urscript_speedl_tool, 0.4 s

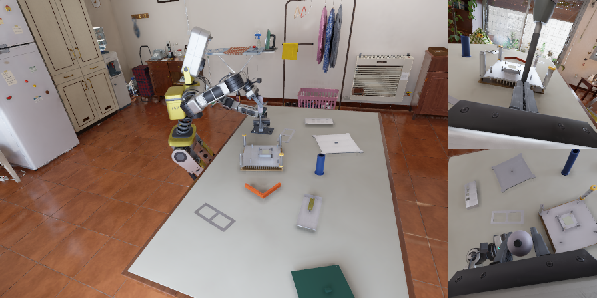R 176 612 1501, 55 82 -16, -27 -1 -96, 35. L 168 789 1512, -19 6 -98, -98 0 19, 1. Base. Camera 873, -5 52 85, 100 9 0

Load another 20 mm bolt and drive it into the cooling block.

speedl(in_tool([0.000, 0.000, 0.000, 0.00, 0.00, 0.00]), a=5) # right
rq_move(221) # right
speedl(in_tool([0.000, 0.000, 0.000, 0.02, -0.01, 0.00]), a=5) # left
rq_move(238) # left
set_base([0.000, 0.000, 0.000])
